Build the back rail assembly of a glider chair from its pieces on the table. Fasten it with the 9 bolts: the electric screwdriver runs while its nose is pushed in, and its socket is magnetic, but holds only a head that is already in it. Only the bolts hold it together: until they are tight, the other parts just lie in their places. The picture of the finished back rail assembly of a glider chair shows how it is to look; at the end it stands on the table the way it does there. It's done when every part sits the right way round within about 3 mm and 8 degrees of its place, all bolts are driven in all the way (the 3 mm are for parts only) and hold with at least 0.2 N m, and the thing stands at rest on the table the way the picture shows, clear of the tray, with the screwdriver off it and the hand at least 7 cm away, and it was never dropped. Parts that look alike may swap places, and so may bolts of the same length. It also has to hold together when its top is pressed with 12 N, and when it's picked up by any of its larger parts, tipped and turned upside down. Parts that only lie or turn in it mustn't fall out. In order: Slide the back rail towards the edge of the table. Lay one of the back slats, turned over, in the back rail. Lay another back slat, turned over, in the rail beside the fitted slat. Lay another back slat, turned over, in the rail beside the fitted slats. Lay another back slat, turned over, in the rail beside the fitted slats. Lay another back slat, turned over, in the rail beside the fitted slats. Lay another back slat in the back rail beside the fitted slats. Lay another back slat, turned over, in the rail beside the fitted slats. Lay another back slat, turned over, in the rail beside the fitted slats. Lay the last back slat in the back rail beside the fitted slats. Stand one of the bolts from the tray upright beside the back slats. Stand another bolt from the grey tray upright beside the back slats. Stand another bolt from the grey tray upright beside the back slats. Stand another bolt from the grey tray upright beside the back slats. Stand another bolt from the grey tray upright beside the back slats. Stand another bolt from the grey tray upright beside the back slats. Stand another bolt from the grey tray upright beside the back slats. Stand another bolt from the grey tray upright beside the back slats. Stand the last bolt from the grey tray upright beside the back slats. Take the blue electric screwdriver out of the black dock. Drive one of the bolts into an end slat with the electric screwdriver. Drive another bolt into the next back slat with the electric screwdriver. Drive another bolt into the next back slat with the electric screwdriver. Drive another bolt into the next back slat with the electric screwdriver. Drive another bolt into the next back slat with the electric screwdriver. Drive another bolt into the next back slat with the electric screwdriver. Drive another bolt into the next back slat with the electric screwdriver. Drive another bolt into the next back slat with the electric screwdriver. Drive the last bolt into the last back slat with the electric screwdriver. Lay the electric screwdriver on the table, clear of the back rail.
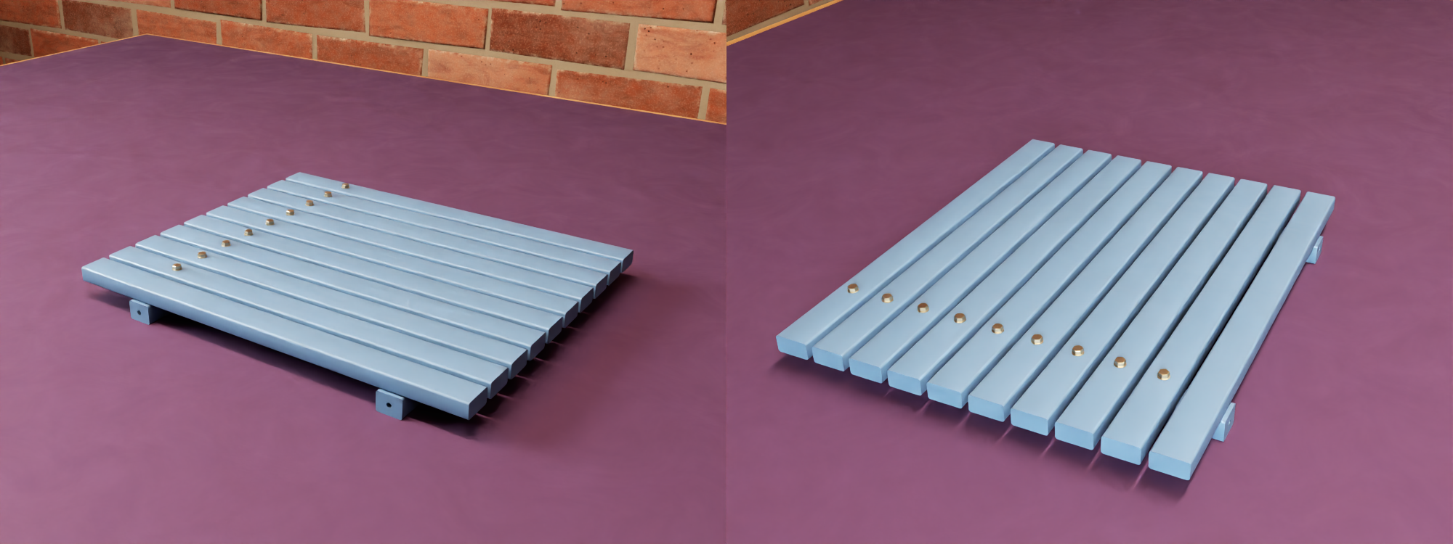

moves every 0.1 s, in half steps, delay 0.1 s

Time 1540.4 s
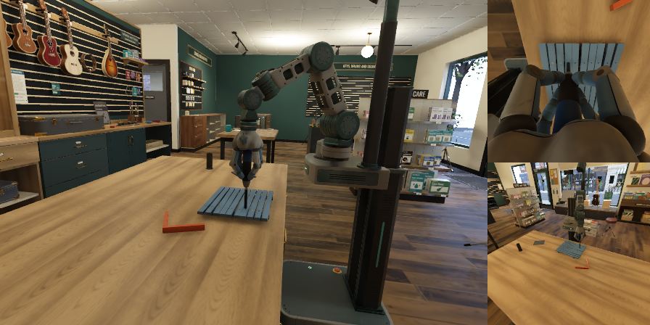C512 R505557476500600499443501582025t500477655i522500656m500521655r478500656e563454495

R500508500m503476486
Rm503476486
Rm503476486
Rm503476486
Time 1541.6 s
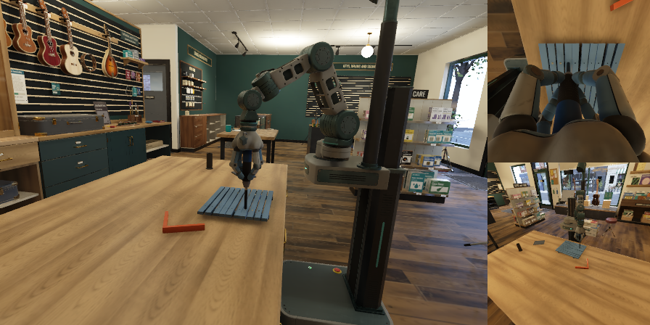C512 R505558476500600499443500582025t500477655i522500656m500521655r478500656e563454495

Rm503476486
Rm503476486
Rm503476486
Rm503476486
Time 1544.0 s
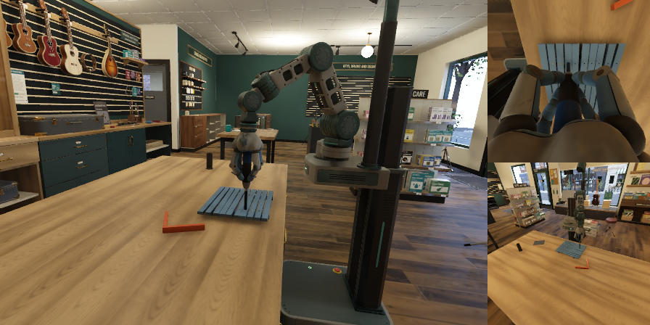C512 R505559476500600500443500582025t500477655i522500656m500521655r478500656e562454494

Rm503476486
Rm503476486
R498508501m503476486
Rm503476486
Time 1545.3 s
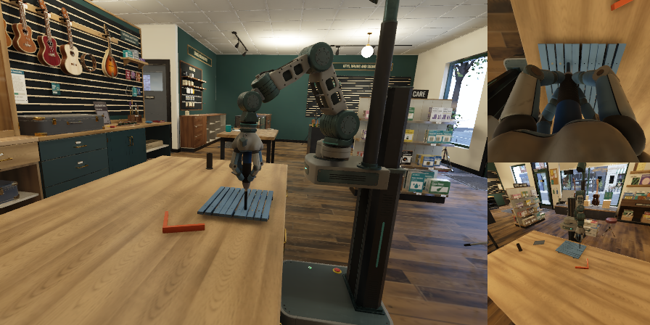C512 R505559476500600499443500582025t500477655i522500656m500521655r478500656e562454494

R499502503m503476486
R499494503m503476486
R501486502m503476486
R502480510m503476486
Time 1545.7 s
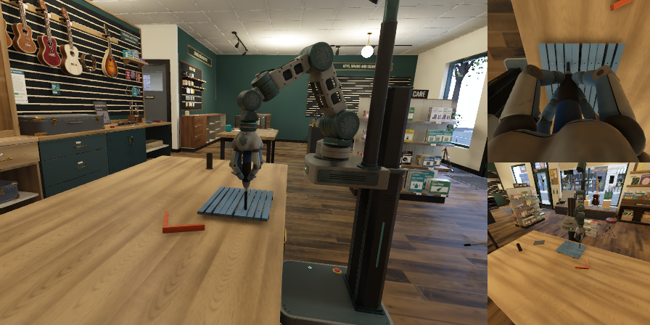C512 R505558476500600499443501582025t500477655i522500656m500521656r478500656e563454495

R505470522m503475486
R511476547m503475486
R514486570m503475486
R517492586i472500482m503475485
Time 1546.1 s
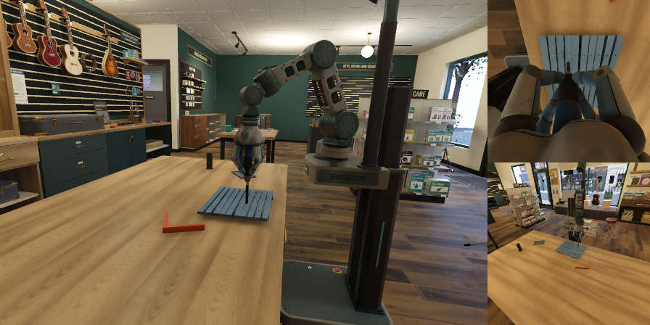C512 R508553487500600499443500582025t500477655i522500656m500521656r478500656e567451499

R519492590m503475485
R520492594m503475485
R521494595m503475486
R518496593m503475485
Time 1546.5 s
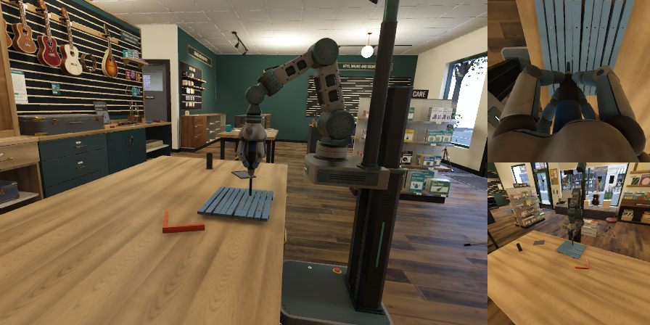C512 R511552505500600499443501582025t500477655i522500656m500521656r478500656e572448506

R513498586m503475485
R508504564m503475485
R505512542m503475485
R504512520m503475485
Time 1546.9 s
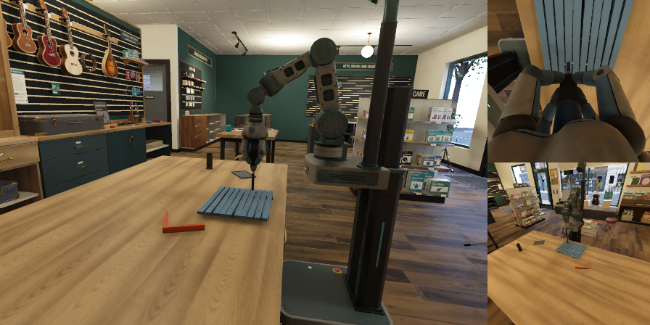C512 R513554519500600499443501582025t500477655i522500656m500521656r478500656e572447510

R503508507m503475485
R500504500m503475485
Rm503475485
Rm503475485
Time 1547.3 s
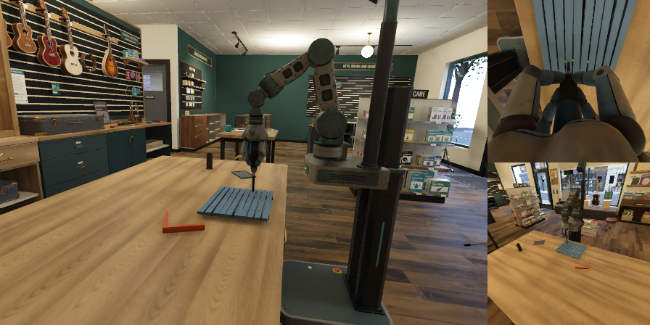C512 R514555520500600500443500582025t500477655i522500656m500521656r478500656e571447510

Rm503475485
Rm503475485
Rm503475485
Rm503475485
Rm503475485
Rm503475485
Rm503475485
Rm503475485
Rm503475485
Rm503475485
Rm503475485
Rm503475485
Rm503475485
Rm503475485
Rm503475485
Rm503475485
Rm503475485
R504500500m503475485
R508504499m503475485
R514506496m503475485
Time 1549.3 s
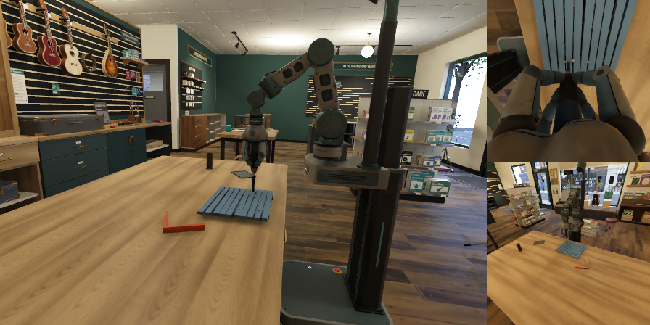C512 R514556519500600500443500582025t500477655i522500656m500521656r478500656e571447510

R514506496m503475485
R510504498m503475485
R504504500m503475485
R503506501m503475485
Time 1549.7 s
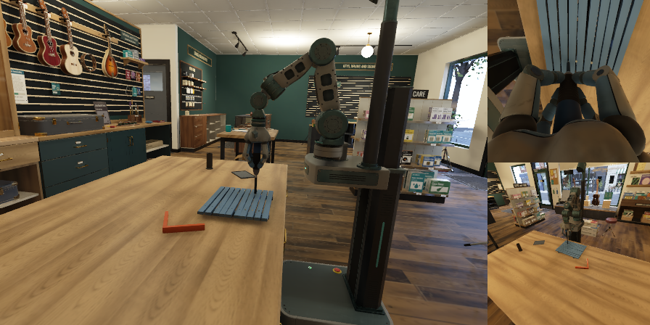C512 R516557519500600500443500582025t500477655i522500656m500521656r478500656e572447509

R501506502m503475485
R501506502m503475485
R500506500m503475485
R500508500m503475485
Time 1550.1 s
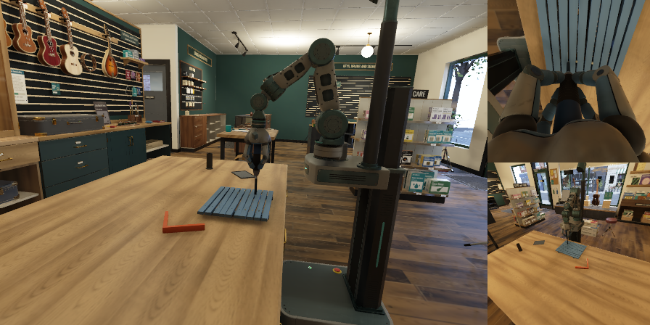C512 R517558519500600500443500582025t500477655i522500656m500521655r478500656e571447510

Rm503475485
R500506500m503475485
Rm503475485
Rm503475485
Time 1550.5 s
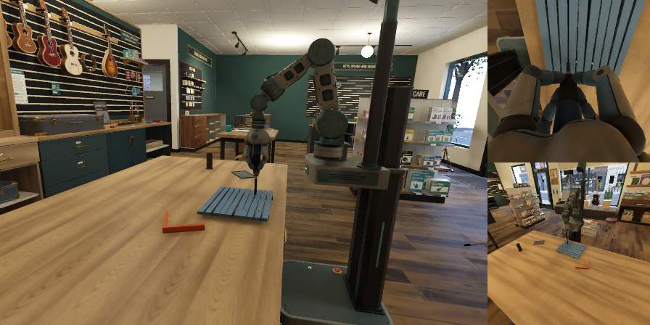C512 R516559519500600500443500582025t500477655i522500656m500521655r478500656e571447510

Rm503475485
Rm503475485
Rm503475485
Rm503475485
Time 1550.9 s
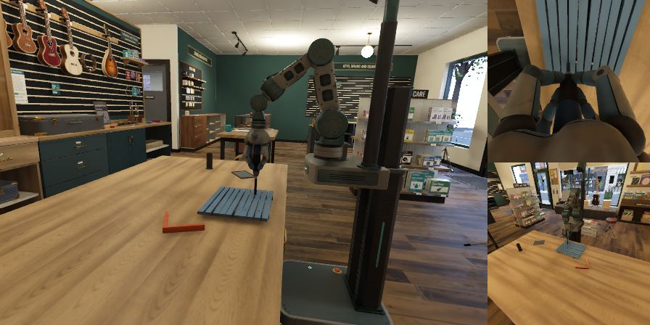C512 R516559519500600500443500582025t500477655i522500656m500521655r478500656e571447510

Rm503475485
R502502499m503475485
R500496500m503475485
R500488500m503475485
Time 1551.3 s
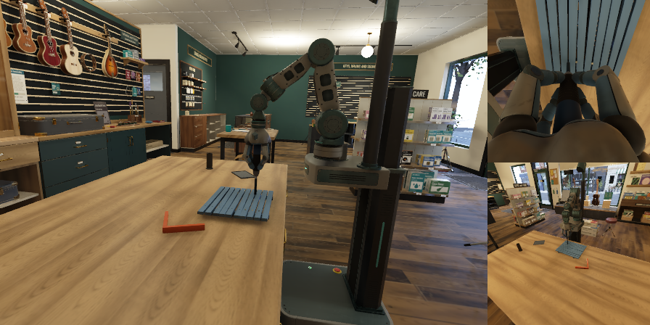C512 R516558519500600499443500582025t500477655i522500656m500521655r478500656e571447510

R500478500m503475485
R498466494m503475485
R492466477m503475485
R483474455m503475485
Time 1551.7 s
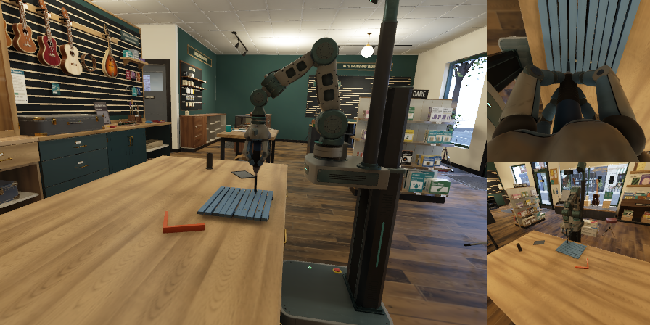C512 R516553517500600500444500583025t500477655i522500656m500521655r478500656e574447509

R472482429m503475485
R465486413m503475485
R465488406m503475485e479514470
R464490405m503475485
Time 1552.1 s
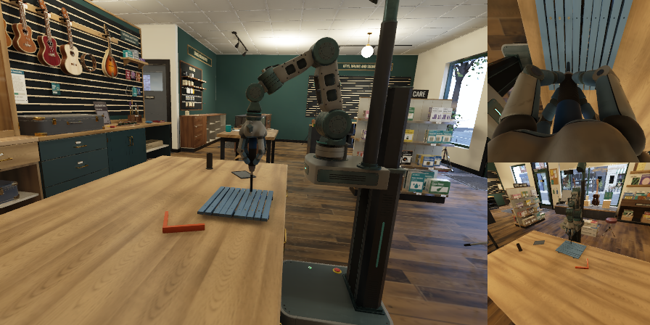C512 R509550500501600500443500583025t500477655i522500656m500521655r478500656e571448504

R466492406m503475485
R465494413m503475485
R469496426m503475485
R478500444m503475485
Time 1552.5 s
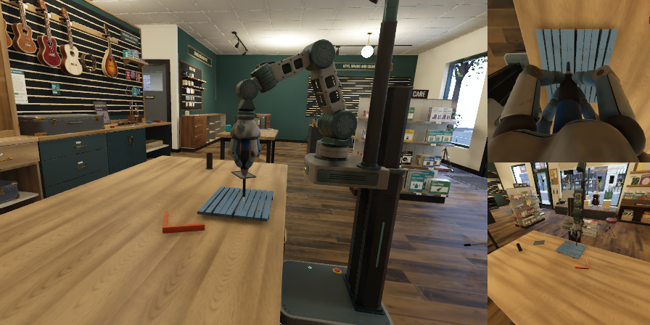C512 R502549481501600500444500583025t500477655i522500656m500521655r478500656e564452498

R488504471m503475485
R495506489m503475485
Rm503475485
R501500502m503475485
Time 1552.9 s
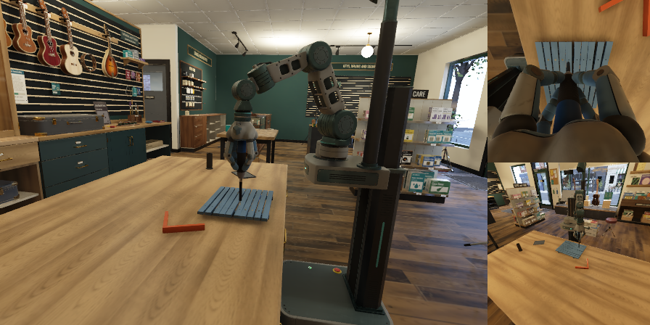C512 R500550477500600500444500583025t500477655i522500656m500521655r478500656e562453496

R501498502501500502500m503475485
Rm503475485
Rm503475485
Rm503475485
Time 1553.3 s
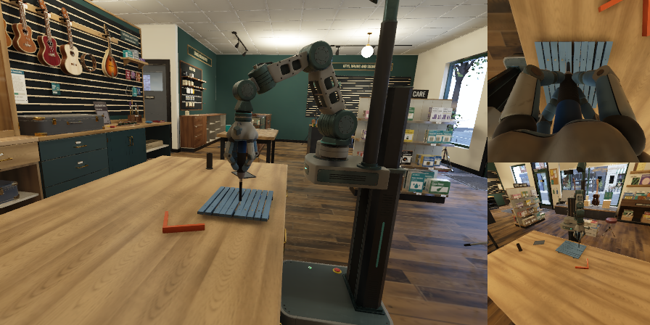C512 R500550477499600500444500583025t500477655i522500656m500521655r478500656e562453496

Rm503475485
Rm503475485
Rm503475485
Rm503475485
Rm503475485
Rm503475485
Rm503475485
Rm503475485
Rm503475485
Rm503475485
Rm503475485
Rm503475485
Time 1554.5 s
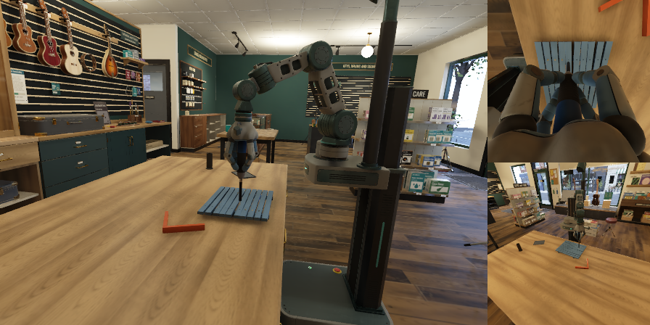C512 R500550477499600500444500583025t500477655i522500656m500521655r478500656e562453496

Rm503475485
Rm503475485
Rt501513494m503475485
R500500500t501513494m503475485
R500502500t501513494m503475485
R499506498t501513494m503475485
R499510498t501513494m503475485
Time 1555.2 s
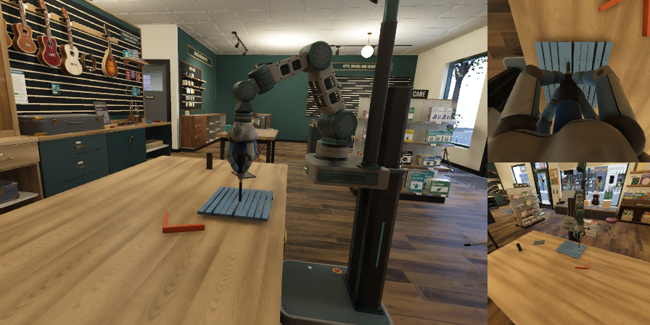C512 R500551477499600500444500583025t500477655i522500656m500521655r478500656e562453496

R500512500t501513494m504475485
R500508500t501513494m504475485
R500504500t501513494m504475485
Rt501513494m504475485
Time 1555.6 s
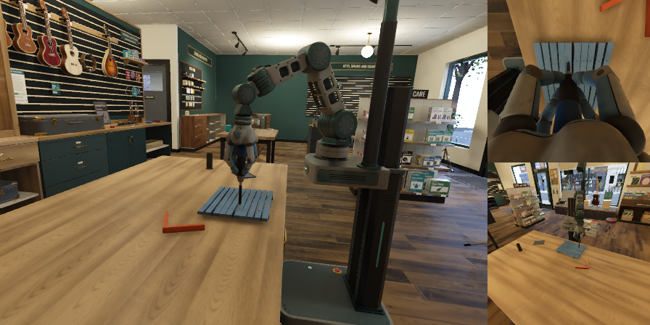C512 R500553476499600500444499583025t500477655i522500656m500521655r478500656e561454495

R500498500t501513494m504475485
Rt501513494m504475485
Rt501513494m504475485
Rt501513494m504475485
Rt501513494m504475485
Rt501513494m504475485
Rt501513494m504475485
Rt501513494m504475485
Rt501513494m504475485
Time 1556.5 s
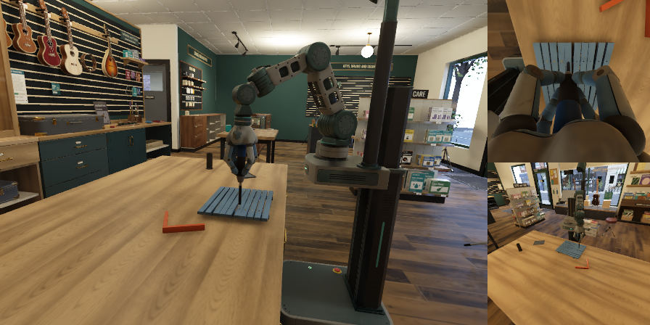C512 R500553476499600500444500583025t500477655i522500656m500521655r478500656e561454495

R498500501t501513494m504475485
R498504501t501513494m504475485
Rt501513494m504475485
R501500502t501513494m504475485
Rt501513494m504475485
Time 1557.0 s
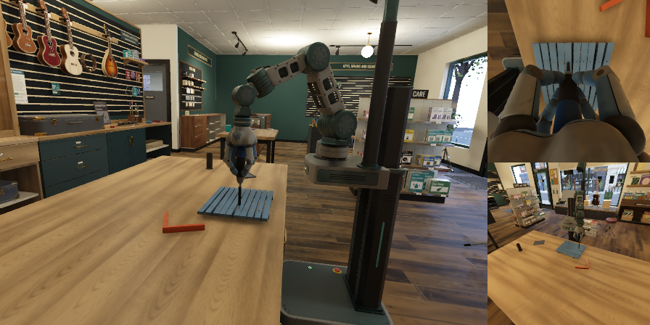C512 R499554476499600500444500583025t500477655i522500656m500521655r478500656e560454495

Rt501513494m504475485
R500498500t501513494m504475485
Rt501513494m504475485
Rt501513494m504475485
Rt501513494m504475485
Rt501513494m504475485
Rt501513494m504475485
R500500500t501513494m504475485
R498502501t501513494m504475485
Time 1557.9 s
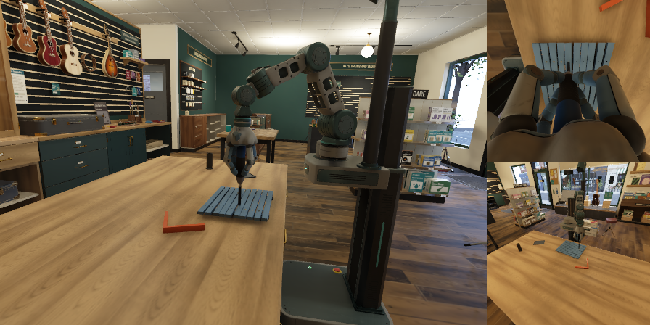C512 R499554476499600500444500583025t500477655i522500656m500521655r478500656e560454495

R498504501t501513494m504475485
R498504501t501513494m504475485
R498504501t501513494m504475485
R498502501t501513494m504475485
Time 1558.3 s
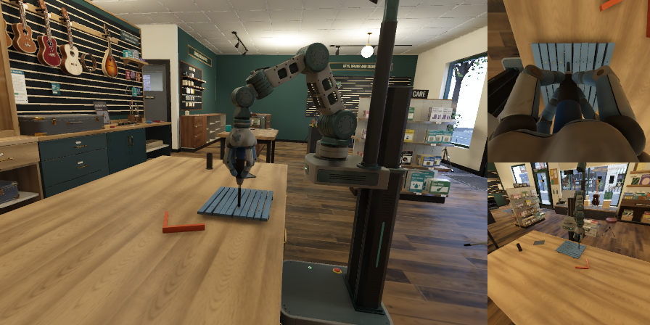C512 R499556477500600500444500583025t500477655i522500656m500521655r478500656e559455495

R498502501t501513494m504475485
R500502500t501513494m504475485
Rt501513494m504475485
R503502501t501513494m504475485
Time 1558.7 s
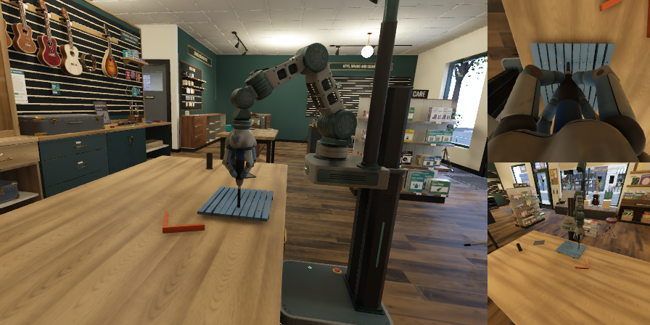C512 R499556476500600500444500583025t500477655i522500656m500521655r478500656e559455495

Rt501513494m504475485
R500502500t501513494m504475485r526500485
R498502501t501513494i471500482m504475485
R496502502t501513494m504475485
R496502502t501513494m504475485
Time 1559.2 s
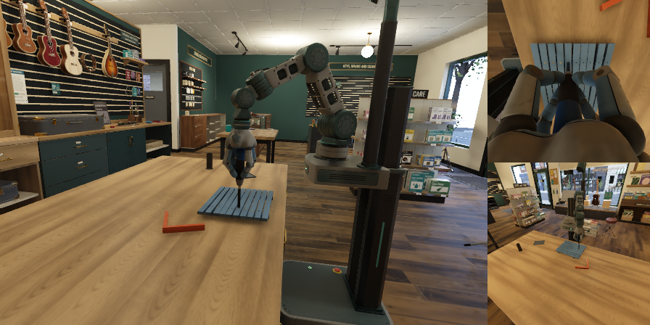C512 R499556477499600500443500582025t500477655i521500656m500521655r478500656e558455495

Rm504475485
R500502500m504475485
Rm504475485
R500506500t501513494m504475485
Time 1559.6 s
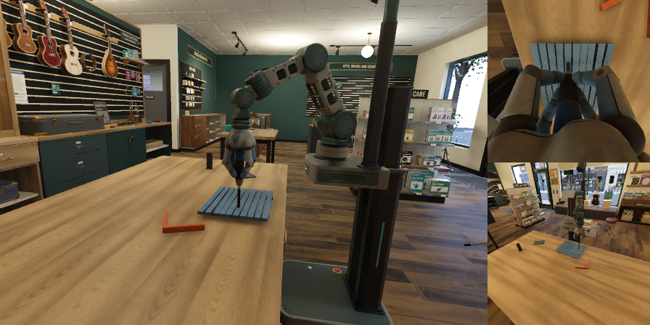C512 R499556477500600500443500582025t500477655i521500656m500521655r478500656e558455495

R500508500m504475485
R500508500m504475485
R500508500t501513494m504475485
Rt501513494m504475485
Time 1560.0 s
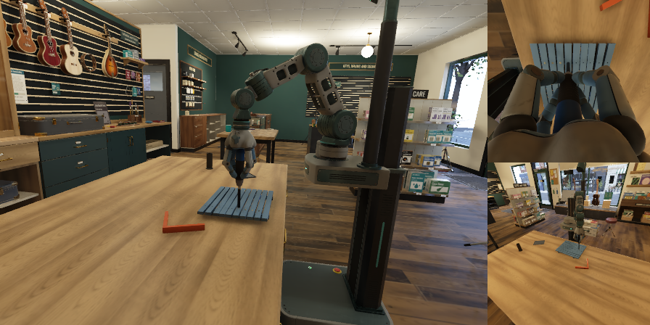C512 R499557477500600500443500583025t500477655i521500656m500521655r478500656e558455495

R500508500t501513494m504475485
Rt501513494m504475485
Rt501513494m504475485
Rt501513494m504475485
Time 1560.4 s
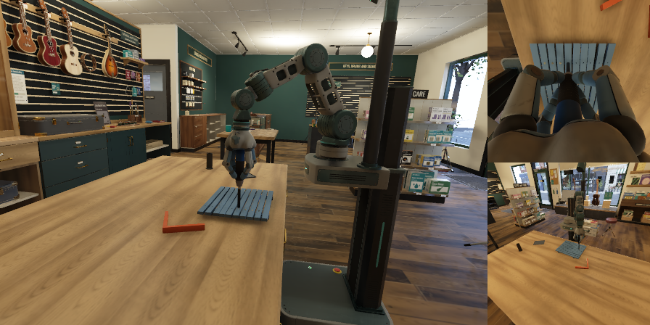C512 R499557476500600500443500583025t500477655i521500656m500521655r478500656e558455495

Rt501513494m504475485
Rt501513494m504475485
Rt501513494m504475485
Rt501513494m504475485
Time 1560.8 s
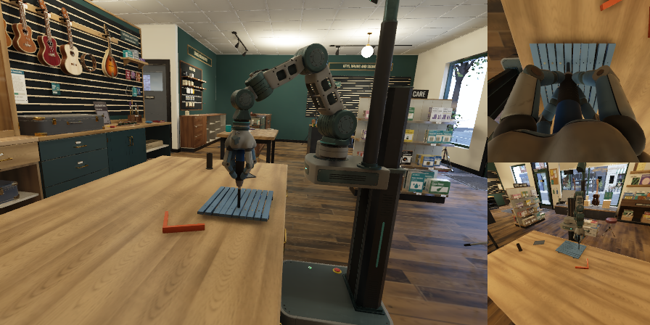C512 R499557476500600500443500582025t500477655i521500656m500521655r478500656e558455495

R500508500t501513494m504475485
Rt501513494m504475485
Rt501513494m504475485
Rt501513494m504475485
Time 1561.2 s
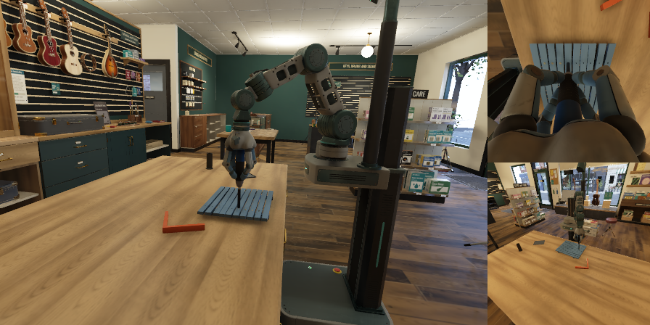C512 R499558476500600500443500582025t500477655i521500656m500521655r478500656e558455495

Rt501513494m504475485
Rt501513494m504475485
Rt501513494m504475485
Rt501513494m504475485
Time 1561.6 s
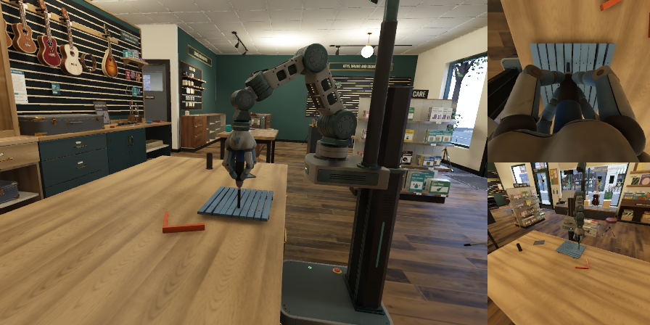C512 R499558476500600500443500582025t500477655i521500656m500521655r478500656e558455495

R499508503t501513494m504475485
Rt501513494m504475485
Rm504475485
Rm504475485
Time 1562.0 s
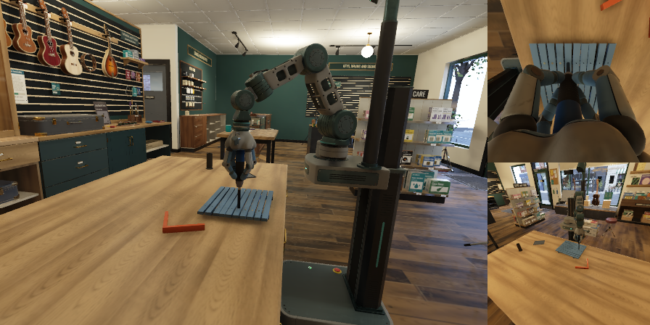C512 R499558477500600500443500582025t500477655i521500656m500521655r478500656e558455495

Rm504475485
R500506500m504475485
Rm504475485
Rm504475485
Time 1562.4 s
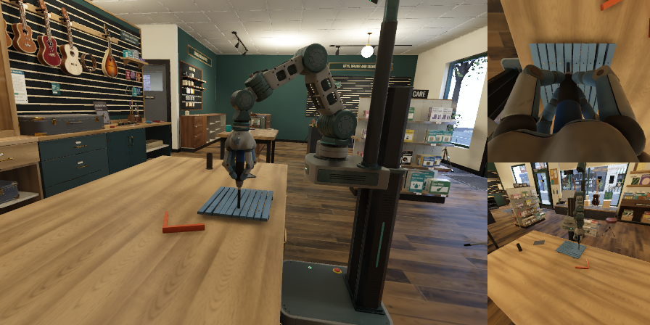C512 R499558477500600500443500582025t500477655i521500656m500521655r478500656e558455495

R500508500m504475485
Rm504475485
Rm504475485
Rm504475485
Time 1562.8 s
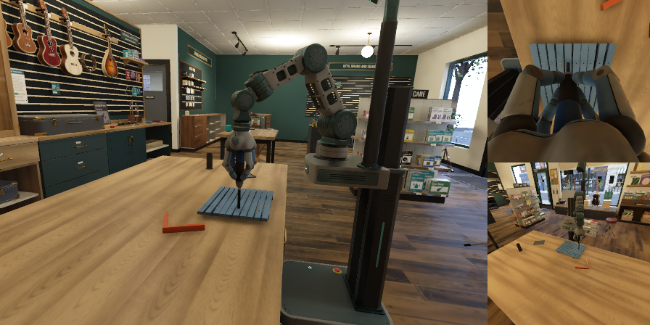C512 R499558477500600500443500582025t500477655i521500656m500521655r478500656e558455495

Rm504475485
R501508502m504475485
Rm504475485
Rm504475485
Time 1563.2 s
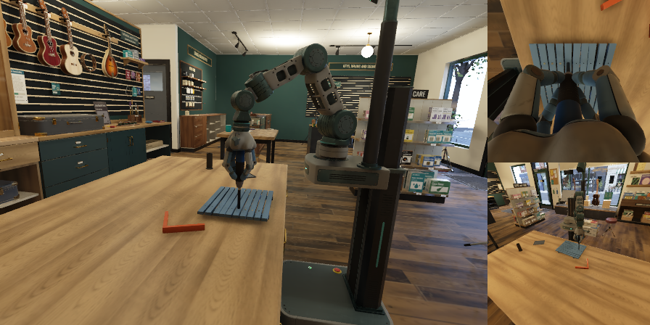C512 R499558477499600500443500582025t500477655i521500656m500521655r478500656e558455495

Rm504475485
R500506500m504475485
Rm504475485
Rm504475485
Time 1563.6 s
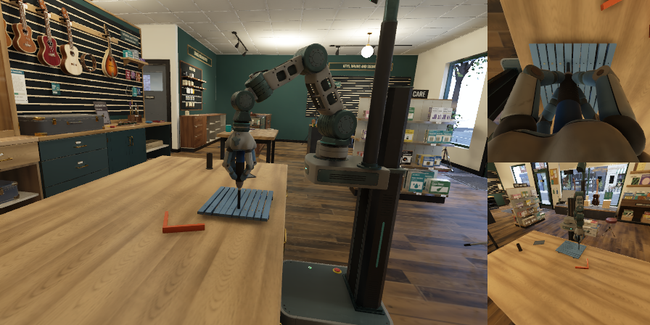C512 R499558477499600500443500582025t500477655i521500656m500521655r478500656e558455495

R500508500m504475485
Rm504475485
Rm504475485
Rm504475485
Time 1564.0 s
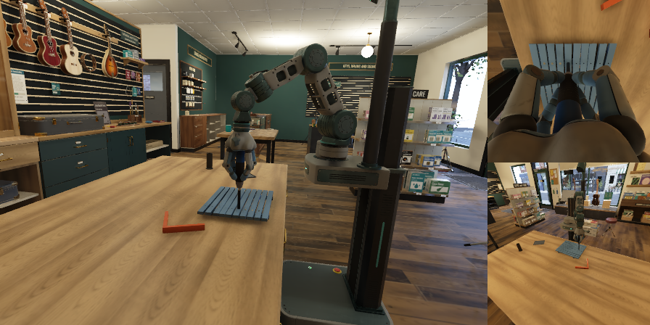C512 R499559477499600500443500582025t500477655i521500656m500521655r478500656e558456495

Rm504475485
Rm504475485
Rm504475485
R500508500m504475485
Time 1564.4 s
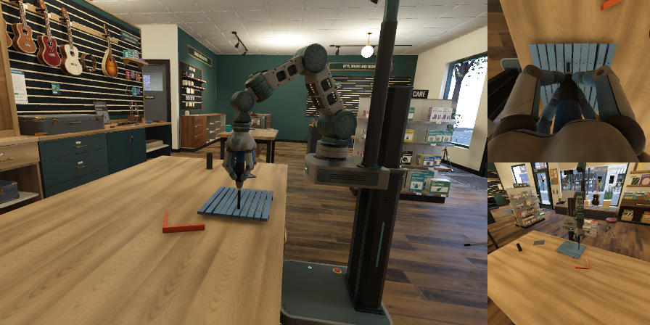C512 R499559477499600500443500582025t500477655i521500656m500521655r478500656e558456495

Rm504475485
Rm504475485
Rm504475485
Rm504475485
